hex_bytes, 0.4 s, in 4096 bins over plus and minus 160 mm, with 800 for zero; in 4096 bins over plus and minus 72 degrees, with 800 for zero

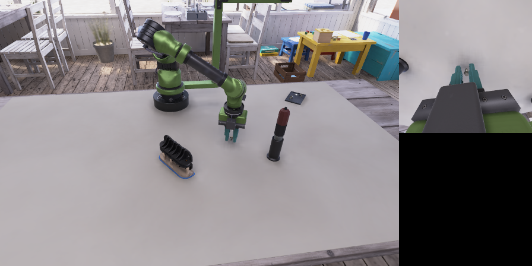R 128 574 750, 4 99 11, -96 0 27, 19. Camera 604, 1 60 80, 100 -1 0

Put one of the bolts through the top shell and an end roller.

800800800800800800FFA
